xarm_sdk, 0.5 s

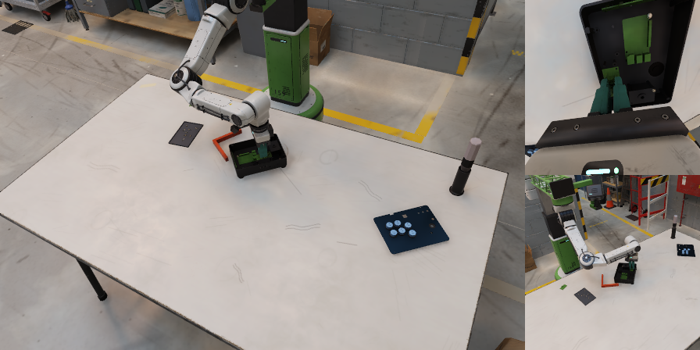R 673 295 843, -1 0 -100, -71 -71 1, 11. Base. Camera 1587 933 1897, -56 -40 -73, -50 86 -9
arm.set_servo_cartesian([673.2, 295.4, 843.3, 179.5, 0.2, -44.9])
arm.set_gripper_position(99)
base.move(0.0, 0.0, 0.0)

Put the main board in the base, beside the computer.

arm.set_servo_cartesian([674.4, 295.3, 833.1, 179.1, 0.5, -45.2])
arm.set_gripper_position(67)
